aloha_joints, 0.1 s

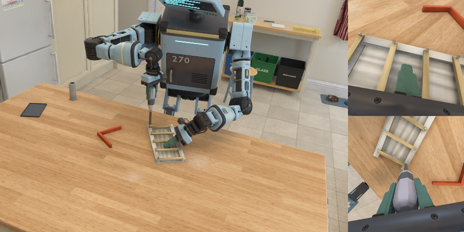R joints 104 43 -83 127 86 -95 24, 378 -154 957, 0 0 -100, 87 -49 0, 33. L joints 50 12 -43 85 56 -53 142, 522 -45 779, 27 -74 -61, -94 -34 0, 0. Torso joints 442. Base. Camera 1815 101 1665, -87 -8 -48, -14 99 8
[0.864, 0.203, -0.743, 1.477, 0.975, -0.923, 2.475, 0.00, 1.817, 0.743, -1.451, 2.215, 1.500, -1.652, 0.410, 0.30, 0.442, 0.000, 0.000, 0.000]

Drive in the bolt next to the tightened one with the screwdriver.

[0.865, 0.202, -0.746, 1.466, 0.974, -0.926, 2.473, 0.00, 1.829, 0.693, -1.441, 2.109, 1.507, -1.662, 0.355, 0.00, 0.442, 0.000, 0.000, 0.000]
